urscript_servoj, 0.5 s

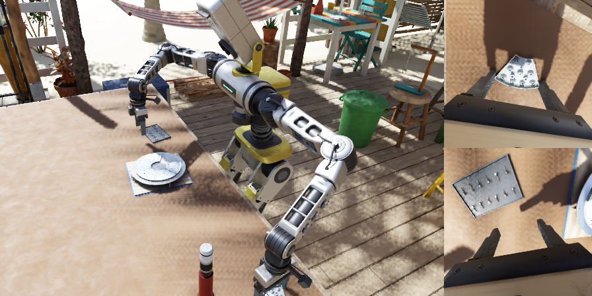R joints 87 68 -99 114 -97 79 -134, 390 -300 83, 1 -1 -100, -1 100 -1, 78. L joints 55 96 -86 81 -81 60 -97, 276 612 12, 0 0 -100, 99 17 0, 90. Torso joints 363. Base. Camera 682 1039 873, -39 -73 -55, -89 45 4
servoj([1.5217, 1.1837, -1.7355, 1.9872, -1.6849, 1.3859, -2.3394]) # right
rq_move(75) # right
servoj([0.9586, 1.6686, -1.5069, 1.4119, -1.4093, 1.0449, -1.7008]) # left
rq_move(47) # left
set_torso([0.363])
set_base([0.000, 0.000, 0.0000])

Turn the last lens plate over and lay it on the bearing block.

servoj([1.5134, 1.1784, -1.7197, 1.9749, -1.6448, 1.3651, -2.2838]) # right
rq_move(70) # right
servoj([0.9679, 1.6793, -1.4878, 1.4267, -1.4094, 1.0756, -1.6998]) # left
rq_move(71) # left
set_base([0.000, 0.000, -0.0001])
